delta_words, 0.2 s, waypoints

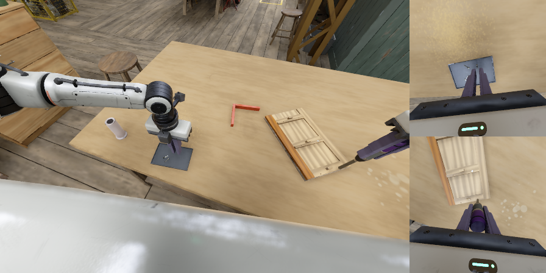R 499 397 199, 0 100 2, 100 0 -6, 29. L -107 500 267, 0 100 0, 97 0 -25, 10. Base. Camera 540, 0 84 55, 100 0 0

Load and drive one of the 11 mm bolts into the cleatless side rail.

R right 1 down 8 tipaway 0 close 29 L right 1 tipaway 0 open 1 B500500500
